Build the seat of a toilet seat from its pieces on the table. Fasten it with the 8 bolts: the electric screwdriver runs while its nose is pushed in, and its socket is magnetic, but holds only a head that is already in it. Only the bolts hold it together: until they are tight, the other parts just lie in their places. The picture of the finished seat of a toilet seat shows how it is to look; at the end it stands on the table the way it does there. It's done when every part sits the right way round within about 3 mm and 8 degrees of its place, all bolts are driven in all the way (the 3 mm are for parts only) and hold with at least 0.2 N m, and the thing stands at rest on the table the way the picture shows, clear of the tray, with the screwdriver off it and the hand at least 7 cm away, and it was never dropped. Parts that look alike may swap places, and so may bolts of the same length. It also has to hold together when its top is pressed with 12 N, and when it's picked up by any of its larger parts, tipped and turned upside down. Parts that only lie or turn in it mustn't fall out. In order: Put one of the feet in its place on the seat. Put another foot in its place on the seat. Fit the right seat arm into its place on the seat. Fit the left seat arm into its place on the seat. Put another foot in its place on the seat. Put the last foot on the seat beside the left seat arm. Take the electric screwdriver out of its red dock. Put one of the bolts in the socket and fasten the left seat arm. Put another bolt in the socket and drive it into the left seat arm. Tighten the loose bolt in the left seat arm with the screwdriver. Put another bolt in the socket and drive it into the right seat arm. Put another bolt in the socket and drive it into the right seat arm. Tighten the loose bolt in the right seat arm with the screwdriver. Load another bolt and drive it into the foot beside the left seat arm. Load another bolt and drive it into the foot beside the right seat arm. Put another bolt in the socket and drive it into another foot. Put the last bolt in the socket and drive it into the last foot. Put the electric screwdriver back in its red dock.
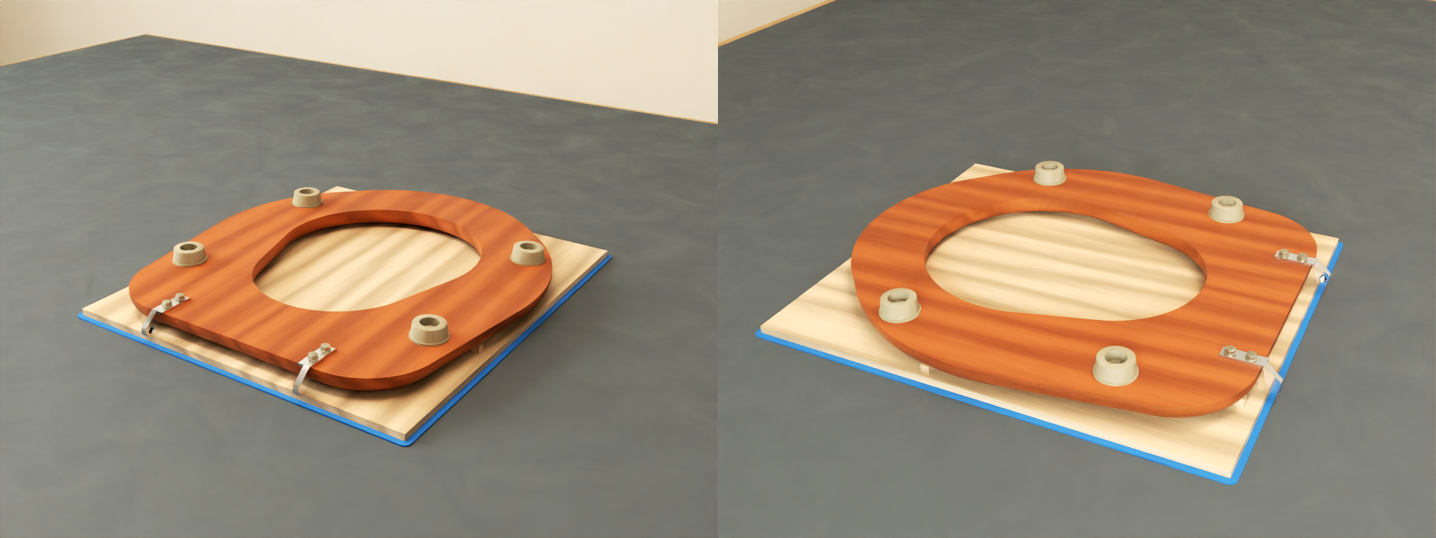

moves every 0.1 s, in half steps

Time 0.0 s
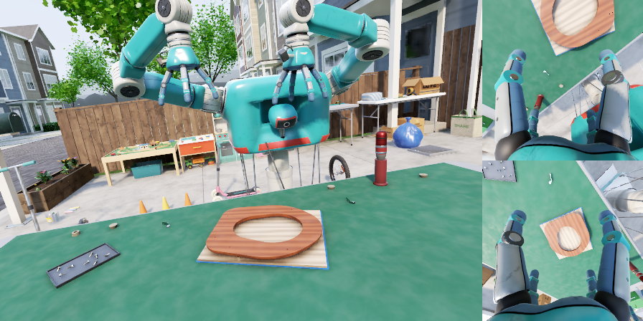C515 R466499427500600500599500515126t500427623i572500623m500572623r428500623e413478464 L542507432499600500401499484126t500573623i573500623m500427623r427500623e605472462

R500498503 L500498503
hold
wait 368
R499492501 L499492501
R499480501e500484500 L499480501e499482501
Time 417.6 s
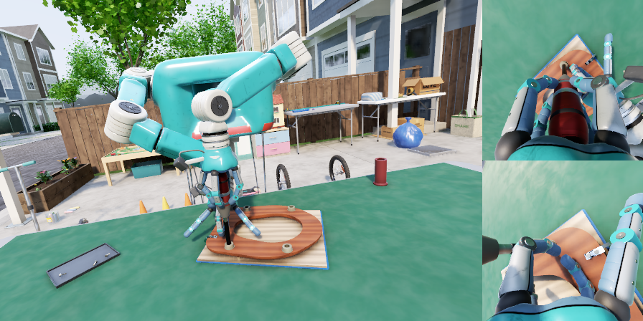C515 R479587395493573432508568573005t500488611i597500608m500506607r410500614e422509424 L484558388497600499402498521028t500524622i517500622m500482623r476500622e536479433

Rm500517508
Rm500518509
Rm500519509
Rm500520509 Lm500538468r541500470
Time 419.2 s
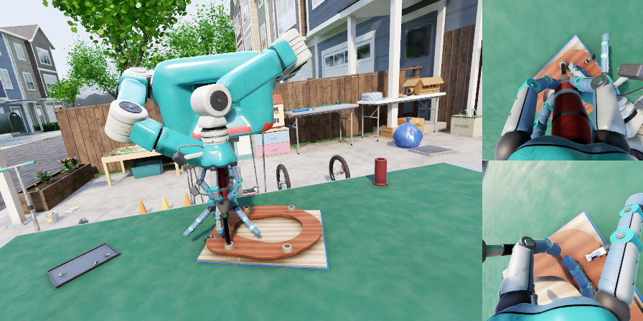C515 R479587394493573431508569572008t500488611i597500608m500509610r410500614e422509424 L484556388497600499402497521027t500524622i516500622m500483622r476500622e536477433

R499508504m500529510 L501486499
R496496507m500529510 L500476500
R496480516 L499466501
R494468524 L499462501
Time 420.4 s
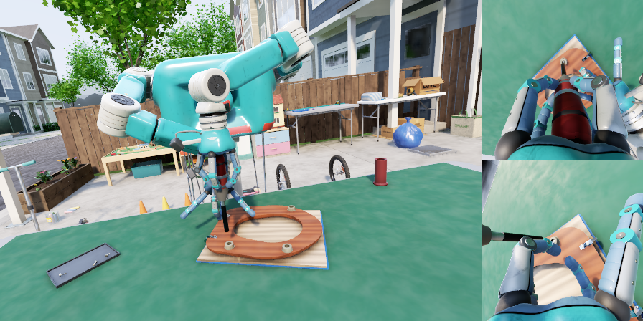C515 R477577401493572431508569572013t500488611i597500608m500514611r410500614e419504421 L484548388497600499402497521027t500524622i516500622m500483622r476500622e537472433

Lm499537469
Lm499537469
Lm499537469
Lm499537469
Lm499537469
Lt500470481i465500472m499537469
Lm499537469
Lm499537469
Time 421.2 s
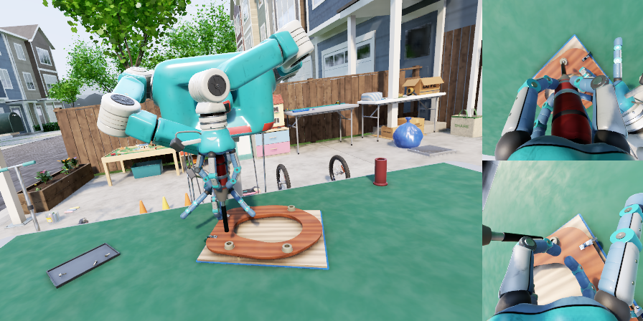C515 R477577401493572431508569572012t500488611i597500608m500513611r410500614e419504421 L484548388497600499402497521027t500524622i516500622m500483622r476500622e537472433

Lm499537469
Lm499537469
Lm499537469
Lm499537469
Lm499537469
Lm499537469
Lm499537469
Lm499537469
Lm499537469
Lm499537469
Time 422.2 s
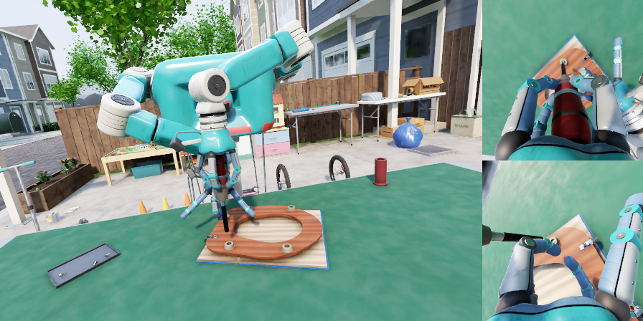C515 R477577401493572431508569572012t500488611i597500608m500513611r410500614e419504421 L484548388497600499402497521027t500524622i516500622m500483622r476500622e537472433

Lm499537469r541500469
Lm499537469
Lm499537469
Lm499537469
Lm499537469
Lm499537469
Lm499537469
Lm499537469
Lm499537469
Lm498537469
Lm498537469
Lm498537469
Lm498537469
Lm498537469
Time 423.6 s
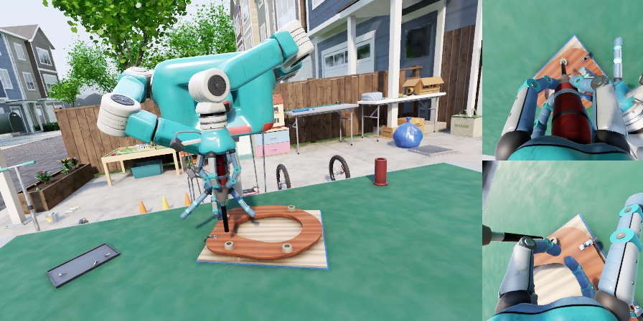C515 R477577401493572431508569572012t500488611i597500608m500513611r410500614e419504421 L484548388497600499402497521027t500524622i516500622m500483622r476500622e537472433

Lm498537469
Lm498537469
Lm498537469
Lm498537469
Lm498537470
Li465501473m498537470
Lm498537470
Lm498537469
Lm498537469
Lm498537470
Lm498537470
Lm498537470
Lm498537470
Li465501473m498537470
Li465501473m498537470
Li465501473m498537470
Li465501473m498537470
Li465501473m498537470
Li465501473m498537470
Li465501473m498537470
Li465501473m498537470
Li465501473m498537470
Li465501473m498537470
Li465501473m498537470
Li465501473m498537470
Li465501473m498537470
Lm498537470
Lm498537470
Li466501473m498537470
Li466501473m498537470
Li466501473m498537470r542501469
Li466501473m498537470r542501469
Li466501473m498537470r542501469
R500496503 Lm497537470r542501469
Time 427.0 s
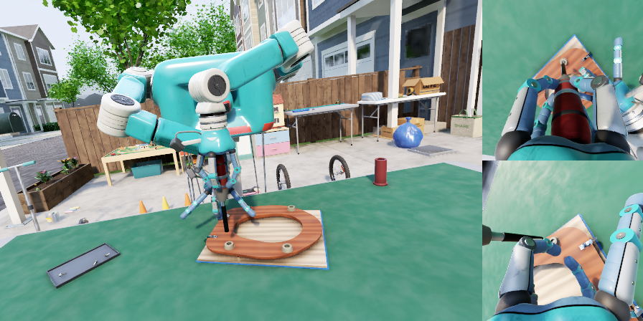C515 R477577401493572431508569572012t500488611i597500608m500513611r410500614e419504421 L484548388497600499402497521027t500524622i516500622m500483622r476500622e537472433

R502494513503506494500 Lm497537470r542501469
R499494527505512489500t500501499r494500495 Lm497537470r542501469
R486494539511520480500t500501500m500499500r492500493e476508499 Lm497537470r542501469
R466492548516528474500r495500495 Lm497537470
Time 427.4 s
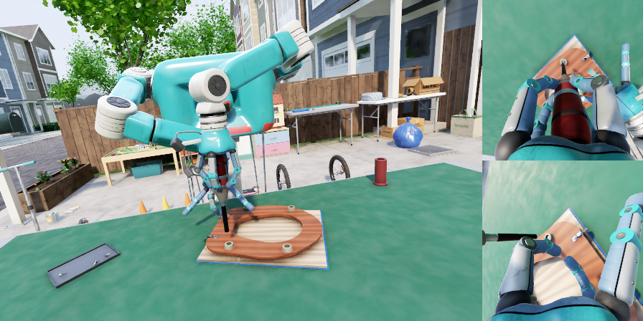C515 R475576407494577437524563574011t500488611i597500608m500513611r405500610e417505422 L484548388497600499402497521027t500524622i516500622m500483622r476500622e537472433

R442488547519536468500t500502499i499500501m500496498r498500498 Lm497537470
R423488541522542465500t500501500i499500500m500499500r499500499 Li466501474m497537470
R410490528523544467500t500500501 Li466501474m497537470
R403492519523546470500t500500501e375500522 Li466501474m497537470
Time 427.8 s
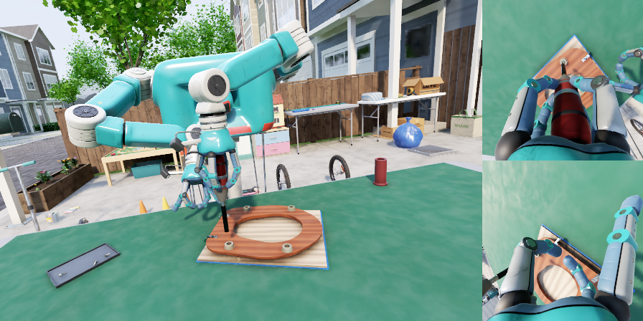C515 R461575415496586450556543570009t500489611i594500610m500511611r406500611e395508423 L484548388497600499402497521027t500524622i516500622m500483622r476500622e537472433

R398494506523548470500i503500497m500500501r497500497 Li466501474m497537470
R398496498523548472500t500501499i503500497m500499500r498500498 Li466501474m497537470
R399500493525548477500i502500498m500499500r497500497e388476546 Li466501474m497537470
R401502489525548479500i503500497r498500498 Li466501474m497537470r542501468
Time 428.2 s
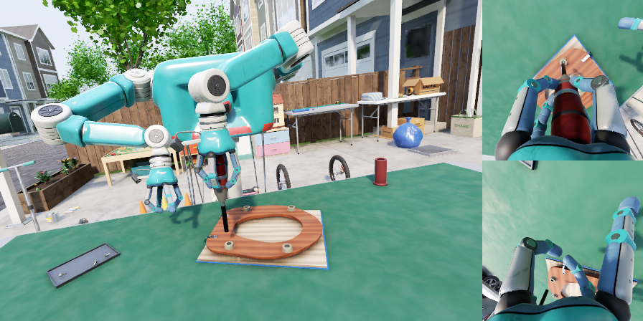C515 R436575415501595469588514545008t500490611i592500612m500511611r406500611e368505432 L484548388497600499402497521027t500524622i516500622m500483622r476500622e537473433

R400506483525550482500i502500498m500499500 Li466501474m497537470r542501468
R397510478526552484500i502500498e425466553 Li466501474m497537470r542501468
R400516472525552485500 Li466501474m497537470r542501468
R408522466525548488500i505500496 Lt500470480i466501474m497537470r542501468
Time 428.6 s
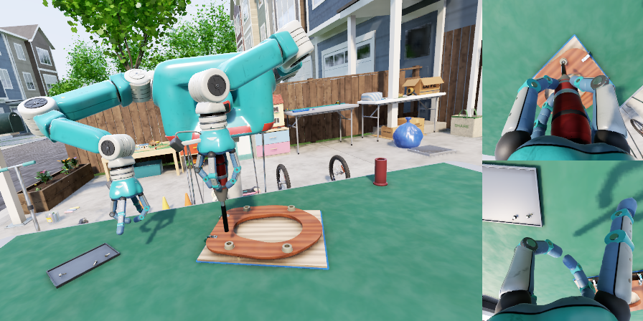C515 R414579410504599488600497509007t500490611i591500613m500510611r407500611e351498444 L484548388497600499402497521027t500524622i516500622m500483622r476500622e537472433

R421526464522542491500r498500498 Li466501474m497537470r542501468
R435526464517534494500 Li466501474m497537470r542501468
R452522469511524497500 Li466501474m497537470r542501468
R467516477507514498500r498500498 Li466501474m497537470r542501468
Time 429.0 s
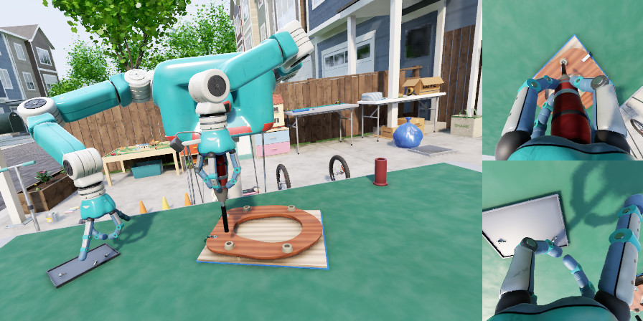C515 R401585402507600499599493485007t500490611i596500609m500510611r408500612e349498447 L484548388497600499402497521027t500524622i516500622m500483622r476500622e537473433

R484506488e504498496 Li466501474m497537470r542501468
R493500496r498500498 Li466501474m497537470r542501468
R497496500500500500500r496500496 Li466501474m497537470r542501468
Li466501474m497537470r542501468
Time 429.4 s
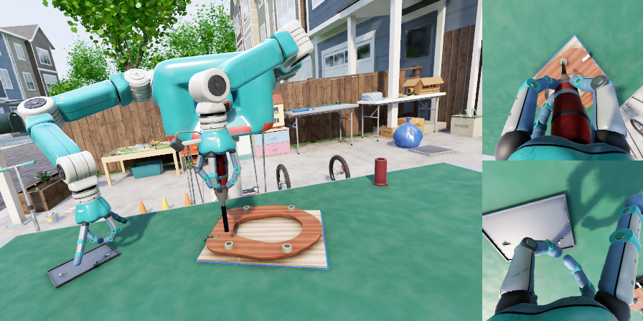C515 R399586401507600499598493484007t500490611i596500609m500510611r408500613e349498447 L484548388497600499402497521027t500524622i516500622m500483622r476500622e537472433

Li466501474m497537470r542501468
Li466501474m497537470r542501468
Li466501474m497537470r542501468
Li466501474m497537470r542501468
Li466501474m497537470r542501468
Li466501474m497537470r542501468
Li466501474m497537470r542501468
Li466501474m497537470r542501468
Li466501474m497537470r542501468
R499500501 Li466501474m497537470r542501468
R500506503 Lm497537470r542501468
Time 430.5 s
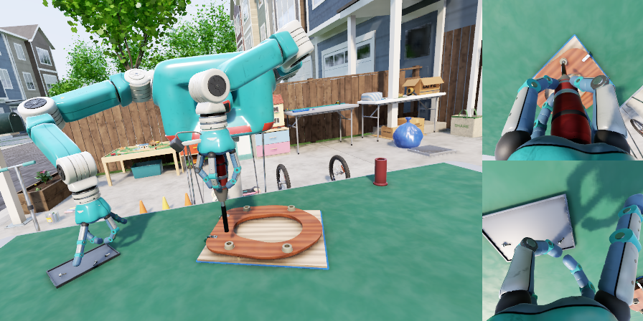C515 R399586401507600499598493484007t500490611i596500609m500510611r408500612e349498447 L484548388497600499402497521027t500524622i516500622m500483622r476500622e537472433

R501518501 Li466501475m497537470r542501468
R503528500 Li466501475m497537470r542501468
R503530500 Li466501475m497537470r542501468
R501528501 Li466501474m497537470r542501468
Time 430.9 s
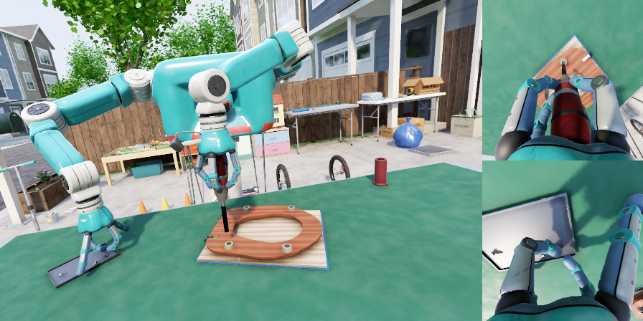C515 R400593400507600499598493484007t500490611i596500609m500510611r408500612e351502446 L484548388497600499402497521027t500524622i517500622m500483622r476500622e537472433

R500522503 Li466501474m497537470r542501468
R502514504 Li466501474m497537470r542501468
R500508503 Li466501474m497537470r542501468
R500506503 Li466501475m497537471r542501468
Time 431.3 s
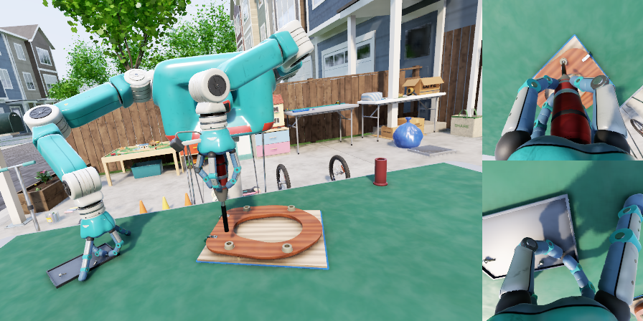C515 R400596401507600499598493484006t500491610i596500609m500510611r408500612e352505446 L484548388497600499402497521027t500524622i517500622m500483622r476500622e537472433

Li466501475m497537471r542501468
Rt500500501m500497499r496500497 Li466501475m497537471r542501468
Rt500502499i498500502m500494496r498500499 Li466501475m497537470r542501468
Rt500504498i495500505m500492495r502500502 Li466501475m497537470r542501468
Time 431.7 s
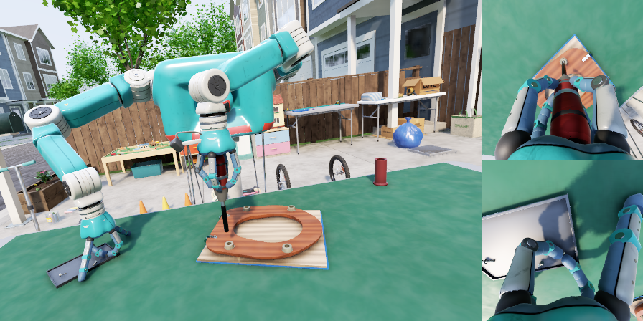C515 R400596401507600499598493484001t500492608i595500610m500506609r406500611e352505446 L484548388497600499402497521027t500524622i517500622m500483622r476500622e537472433

Ri493500506r506500504 Li466501475m497537470r542501468
Rt500501500i494500505m500497499r506500505 Li466501475m497537471r542501468
Rt500502500i495500504 Li466501475m497537471r542501468
Rt500503499i494500504m500496497r505500504 Li466501475m497537470r542501468
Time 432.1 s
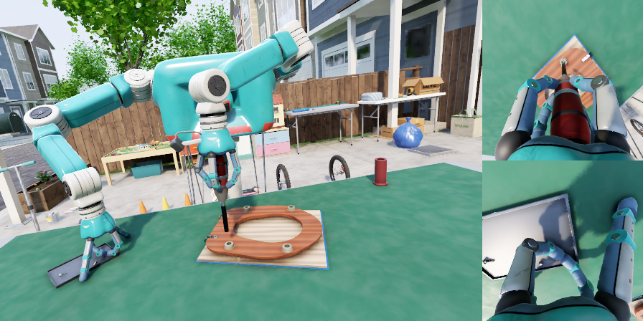C515 R400596401507600499598493484000t500493608i591500613m500505608r409500613e352505446 L484548388497600499402497521027t500523622i517500622m500483622r476500622e537472433

Ri494500504 Li466501475m497537470r542501468
Ri494500504m500495497r506500504 Li466501475m497537470r542501468
Li466501475m497537471r542501468
Li466501475m497537471r542501468
Li466501475m497537470r542501468
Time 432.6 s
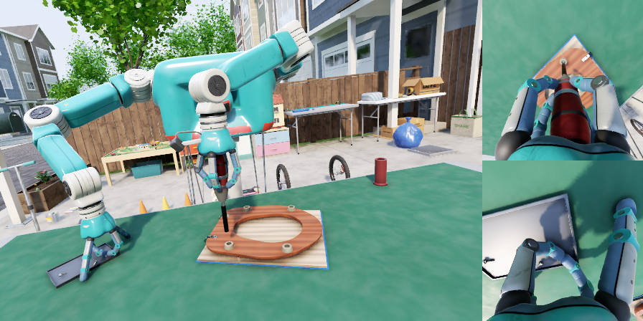C515 R400596401507600499598493484000t500493609i590500614m500505609r410500614e352505446 L484548388497600499402497521027t500523622i517500622m500483622r476500622e537472433

R499498501t500503498 Li466501475m497537470r542501468
R499494501 Li466501475m497537471r542501468
R500488503i494500504m500494496r506500504 Li466501475m497537471r542501468
R500480503 Li466501475m497537471r542501468
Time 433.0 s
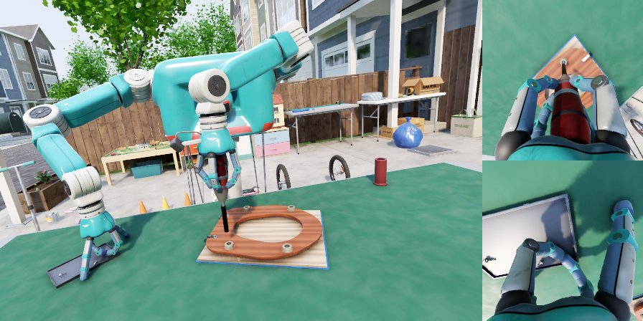C515 R400595401507600499598493484000t500493609i587500616m500505609r413500616e352504446 L484548388497600499402497521027t500523622i517500622m500483622r476500622e537472433

R499468501t500504498i494500504r506500504 Li466501475m497537471r542501468
R499460501i494500503r505500503 Li466501475m497537471r542501468
R500460503 Li466501475m497537471r542501468
R500464503 Li467501475m497537471r542501468
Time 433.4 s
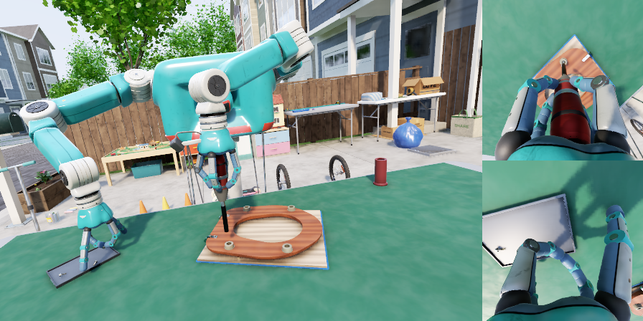C515 R400588401507600499598493484000t500493609i580500620m500505609r419500620e350500447 L484548388497600499402497521027t500523622i517500622m500483622r476500622e537472433

R500472500i496500502m500493495 Li467501475m497537471r542501468
R500482500i496500502r502500501 Li467501475m497537471r542501468
R499490501 Li467501475m497537471r542501468
Rt500504497 Li467501475m497537471r542501468
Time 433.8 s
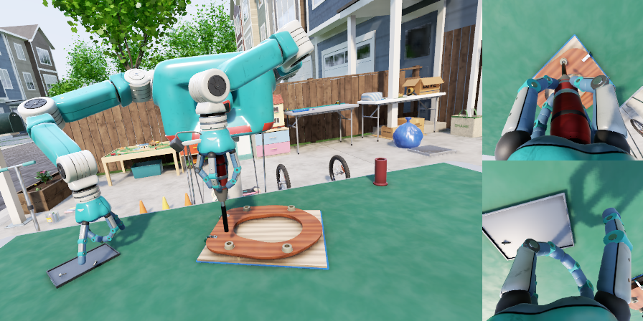C515 R400585401507600499598493484000t500493610i576500622m500505610r421500621e349498447 L484548388497600499402497521027t500523622i517500622m500483622r476500622e537472433

Li467501475m497537471r542501468
Rr501500500 Li467501475m497537471r542501468
Li467501475m497537470
Rr501500500 Li467501475m497537470
Rr502500501 Li467501475m497537470
Li467501475m497537471r542501468
R501494501r502500501 Li467501475m497537471r542501468
R503488503500492497500 L500492503502490504500i467501475m497537470
R506482503500482494500 L499488504502478507500i467501475m497537470
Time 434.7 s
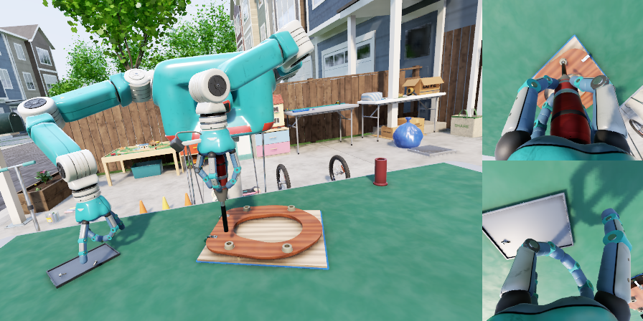C515 R400585401508600499599492485000t500493610i575500622m500505610r424500622e349498447 L484548388497600499402497520027t500523622i517500622m500483622r476500622e538472433

R511472502497468489500 L499486507503462511500i467501475m497537470
R519464504497454483500 L497482509506446517500i467501475m497537470
R526458505495444479500 L498478511511432521500i467501475m497537470r542501467
R534456507494436475500 L496474513515424525500i467501476m497537471r542501468
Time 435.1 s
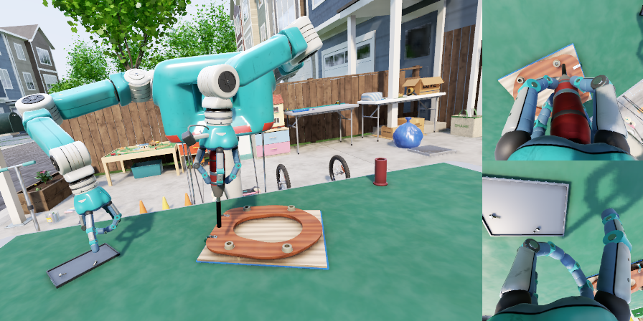C515 R404577401520598502596480519000t500493610i575500622m500505610r424500622e347495448 L483545390484599501404484479027t500523622i517500622m500483622r476500622e544470433

R540458507489432473500 L496472513519420526500i467501476m497537471r542501468
R544464509485432472500e499494499 L495474514523420525500i467501475m497537470r542501467
R547466508482434469500 L495474514528420523500i467501475m497537470r542501467e538484506
R550466508479436470500 L495472514530420523500i467501475m497537470r542501467
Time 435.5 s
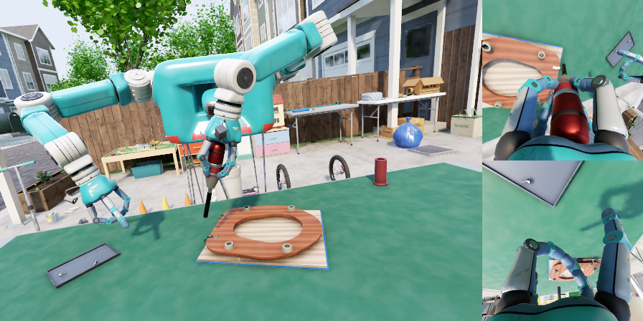C515 R414570403538592506568467565000t500493610i575500622m500505610r424500622e346494448 L481541392464593502438478425027t500523622i517500622m500483622r476500622e554468434

R553470508476438470500 L495472514533424523500i467501476m497537471r542501468
R553476508474438470500 L495476517538426524500i467501476m497537471r542501468
R553482505469440468500 L493476516543428524500i467501476m497537471
R554488507468442467500 L492476517546430524500i467501475m497537470r542501467
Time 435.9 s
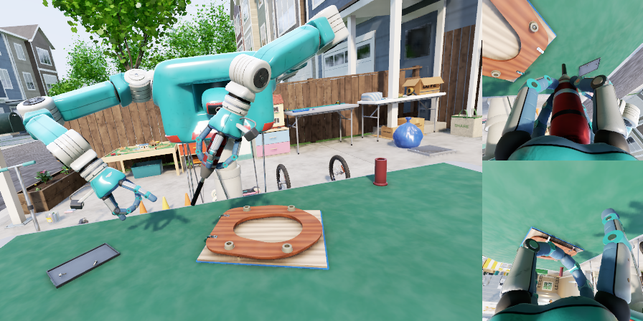C515 R427564404555583511523473594000t500493610i575500622m500505610r424500622e348498448 L479536395447585502492498400027t500523622i517500622m500483622r476500622e562466435

R550498508468448470500 L491478519549434521500i467501476m497537471r542501467
R547504508469454471500 L488482519550438520500i467501476m497537471r542501467
R537510507474464475500 L479492522544448520500i467501476m497537471r542501467
R526514508481474482500 L472502524537458516500i467501475m497537471r542501467
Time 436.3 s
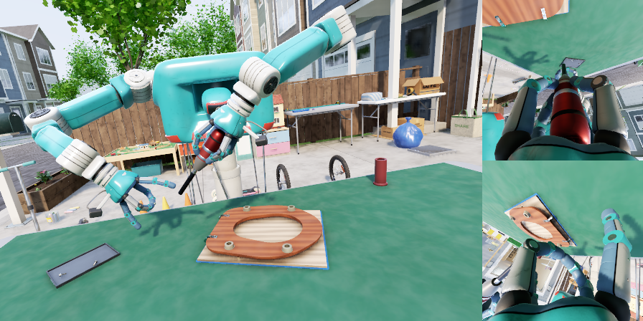C515 R437565406567573514485494599000t500493610i575500622m500505610r424500622e351507448 L476533399433574503535535413027t500523622i517500622m500483622r476500622e567467436

R513510504488486492500 L468512525524472509500i467501476m497537471r542501467
R504504504494494497500 L463518525513486504500i467501476m497537471r542501467
L468518522506496503500i467501476m497537471r542501467
L476512516i467501476m497537471r542501467
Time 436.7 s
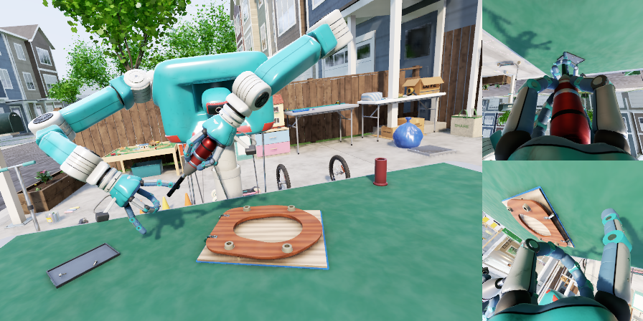C515 R439568406569571515478500598000t500493610i575500622m500505610r424500622e353510448 L468537404429570503544548424027t500523622i517500622m500483622r476500622e563469435

L488506510i467501476m497537471r542501467
L495500506i467501476m497537471r542501467
Li467501476m497537471r542501467
Li467501476m497537471r542501467
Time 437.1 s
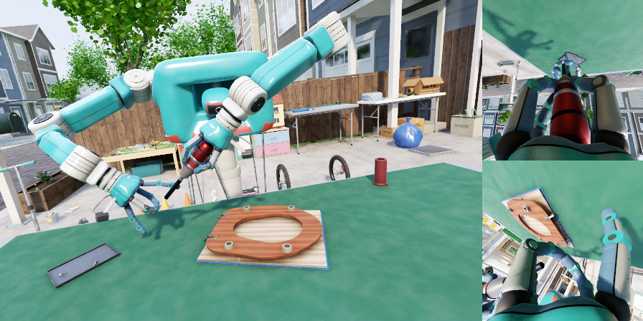C515 R439568406569571515478500598000t500493610i575500622m500505610r424500622e352510448 L466539405429570503544548424027t500523622i517500622m500483622r476500622e562470435

R500496500 Li467501476m497537471r542501467
Li467501476m497537471r542501467
Li467501476m497537471r542501467
Li467501476m497537471r542501467
Li467501476m496537471r542501467
R500496503 Li467501476m496537471r542501467
Li467501476m496537471r542501467
Li467501476m496537471r542501467
Li467501476m496537471r542501467
Li467501476m496537471r542501467
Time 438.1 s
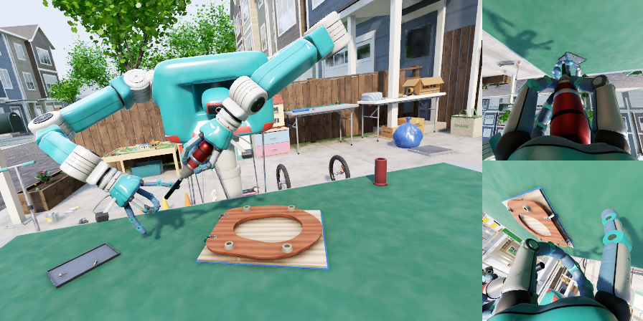C515 R439568406569571515478500598000t500493610i575500622m500505610r424500622e353510448 L466539405429570503544548424027t500523622i517500622m500483622r476500622e562470435

Li467501476m496537471r542501467
Li467501476m496537471r542501467
Li467501476m496537471r542501467
Li467501476m496537471r542501467
Li467501476m496537471r542501467
L497498503504494498500i467501476m496537471r542501467
L493500504510488498500i467501476m496537471r542501467
L487504505518482498500i467501476m496537471r542501467
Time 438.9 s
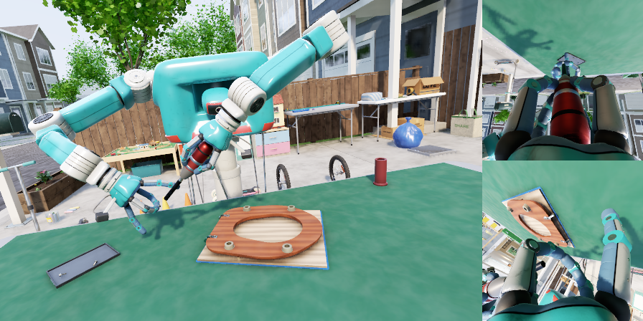C515 R439568406569571515478500598000t500493610i575500622m500505610r424500622e353510448 L466539405429570503547550428027t500523622i517500622m500483622r476500622e561469435

L483510503525474499500i467501476m496537471r542501467
L486510500525476499500i467501476m496537471r542501467
L490504502517484499500i467501476m496537471r542501467
R500494503 L494500503508490500500i467501476m496537471r542501467
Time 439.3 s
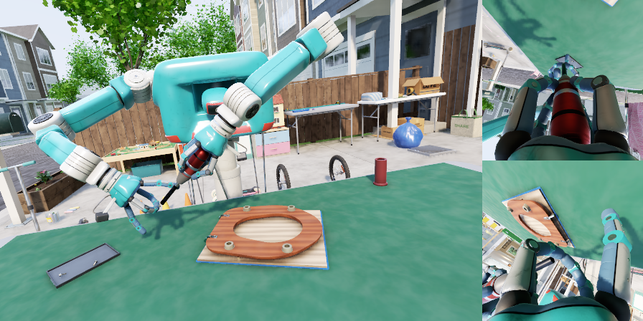C515 R439568406569571515478500598000t500493610i575500622m500505610r424500622e353510448 L463542405429570504558561446027t500523622i517500622m500483622r476500622e557470434

Li467501476m496537471r542501467
Li467501476m496537471r542501467
Li467501476m496537471r542501467
Li467501476m496537471r542501467
Li467501476m496537471r542501467
Li467501476m496537471r542501467
Li467501476m496537471r542501467
Li467501476m496537471r542501467
Li467501476m496537471r542501467
Li467501476m496537471r542501467
Li467501476m496536471r542501467
Li467501476m496536471r542501467
L499496501i467501476m496536471r542501467
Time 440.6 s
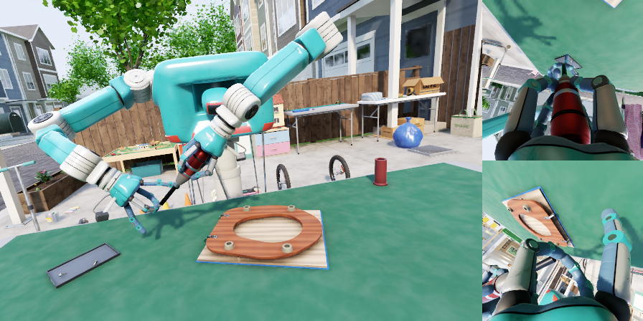C515 R439567406569571515478500598000t500493610i575500622m500505610r424500622e352510448 L462542405429570503559562448027t500523622i517500622m500483622r476500622e556470434

Li467501476m496536471r542501467
L494498503i467501476m496536471r542501467
L494500503i467501476m496536471r542501467
L496500504i467501476m496536471r542501467
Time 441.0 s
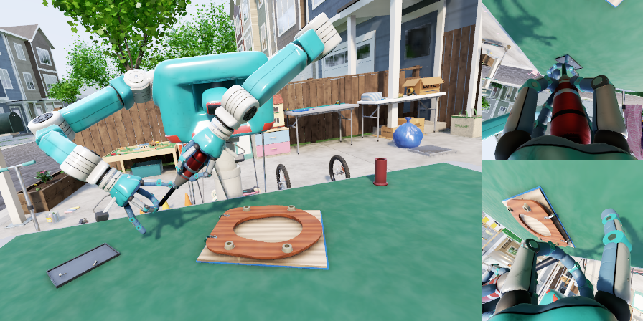C515 R439567406569571515478500598000t500493610i575500622m500505610r424500622e352510448 L461543405429570503559562448027t500523622i517500622m500483622r476500622e555470434

L497498503i467501476m496536471r542501467
L496498504i467501476m496536471r542501467
L496498504t499470480i467501476m496536471r542501467
L496500504t499470480i467501477m496536472r542501467
